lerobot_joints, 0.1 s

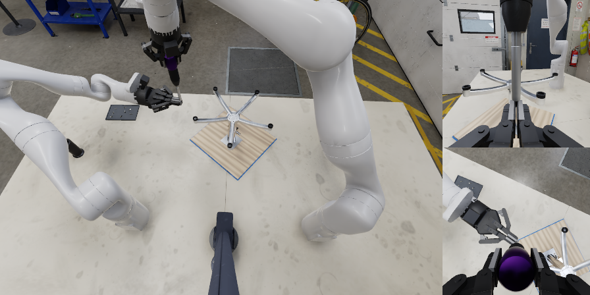R joints 48 39 -29 39 31 90 140, 445 188 1168, 30 14 -94, 43 -90 0, 37. L joints -51 71 -48 99 -34 72 134, 448 207 981, -17 -99 -1, -99 17 0, 2. Camera -93 4 1570, 51 3 -86, 6 -100 0
{"right_j1.pos": 48.5, "right_j2.pos": 39.1, "right_j3.pos": -29.0, "right_j4.pos": 38.6, "right_j5.pos": 31.2, "right_j6.pos": 90.5, "right_j7.pos": 140.4, "right_grip.pos": 43, "left_j1.pos": -51.3, "left_j2.pos": 70.8, "left_j3.pos": -48.4, "left_j4.pos": 98.8, "left_j5.pos": -34.1, "left_j6.pos": 72.5, "left_j7.pos": 134.5, "left_grip.pos": 2}

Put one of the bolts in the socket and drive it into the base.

{"right_j1.pos": 48.3, "right_j2.pos": 38.8, "right_j3.pos": -29.1, "right_j4.pos": 39.8, "right_j5.pos": 31.2, "right_j6.pos": 89.3, "right_j7.pos": 140.0, "right_grip.pos": 31, "left_j1.pos": -51.3, "left_j2.pos": 70.8, "left_j3.pos": -48.5, "left_j4.pos": 98.8, "left_j5.pos": -34.2, "left_j6.pos": 72.6, "left_j7.pos": 134.5, "left_grip.pos": 0}
